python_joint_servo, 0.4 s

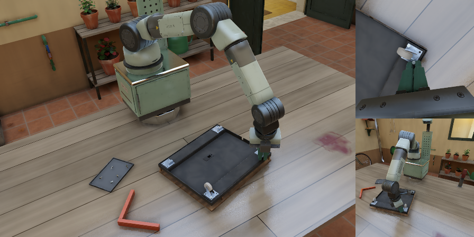R joints -20 66 -10 73 25 52 35, 530 150 56, -18 13 -98, 60 80 0, 6. Camera 1191 -469 869, -73 35 -58, 48 87 -9
arm.servo_j([-0.357, 1.160, -0.174, 1.278, 0.438, 0.900, 0.608])
arm.gripper.move(0.006)

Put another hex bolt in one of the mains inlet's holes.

arm.servo_j([-0.357, 1.166, -0.176, 1.267, 0.436, 0.915, 0.613])
arm.gripper.move(0.021)
